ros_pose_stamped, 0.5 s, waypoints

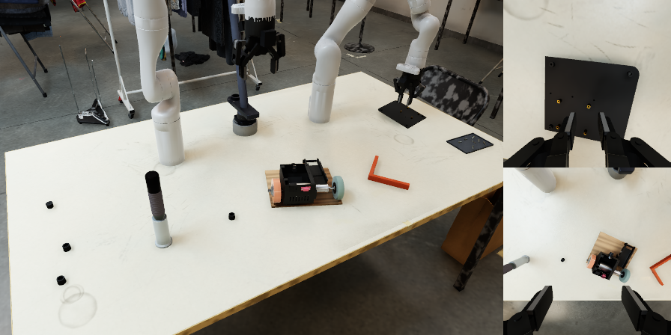R 349 -142 400, 0 0 -100, 0 100 0, 85. L 206 661 83, -1 0 -100, -95 -31 1, 30. Camera 1190 -627 787, -71 39 -59, 48 88 1
right_pose: {position: {x: 0.3487, y: -0.1419, z: 0.3998}, orientation: {x: -0.001, y: 1.000, z: 0.002, w: 0.001}}
right_gripper: {position: 0.0853}
left_pose: {position: {x: 0.2056, y: 0.6606, z: 0.0827}, orientation: {x: 0.810, y: -0.586, z: -0.003, w: 0.003}}
left_gripper: {position: 0.0298}

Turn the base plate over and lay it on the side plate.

right_pose: {position: {x: 0.3487, y: -0.1420, z: 0.3999}, orientation: {x: -0.001, y: 1.000, z: 0.001, w: 0.001}}
left_pose: {position: {x: 0.2116, y: 0.6590, z: 0.0719}, orientation: {x: 0.777, y: -0.630, z: -0.003, w: 0.001}}
